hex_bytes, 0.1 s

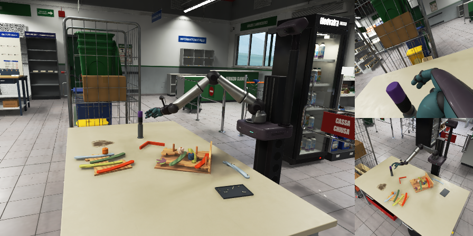R -220 395 1820, -87 50 -7, -12 -8 99, 70, tips 15 4 124, 24 90 125, 6 90 125, -10 40 66, -21 39 59. Base. Camera 573, 1 22 98, 100 -3 0

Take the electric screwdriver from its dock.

8007FF8277EE816833437800800800800800800800800800800800800800800800800800800
